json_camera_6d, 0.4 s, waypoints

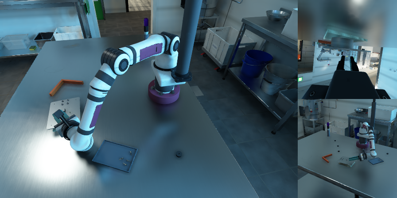R -386 65 690, -69 -30 66, -70 50 -50, 16. Camera 588, 0 -73 -68
{"arm": {"position": [-0.386, 0.065, 0.690], "rotation": [0.179, 0.809, 0.560, -0.704, 0.503, -0.501], "gripper": 0.016}}

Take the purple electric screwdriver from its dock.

{"arm": {"position": [-0.384, 0.064, 0.688], "rotation": [0.180, 0.801, 0.571, -0.706, 0.509, -0.492], "gripper": 0.016}}
